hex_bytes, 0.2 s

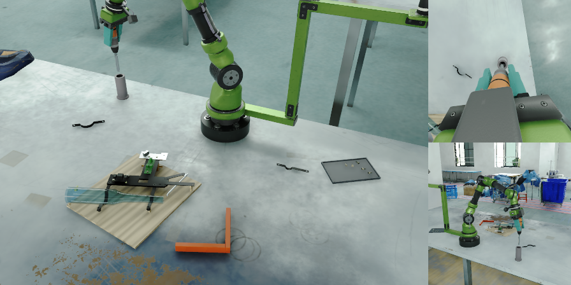R -367 553 1359, -27 95 14, 48 0 88, 35. Camera 787, 0 60 80, 100 0 0

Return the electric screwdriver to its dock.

7F280683B800800800BB2
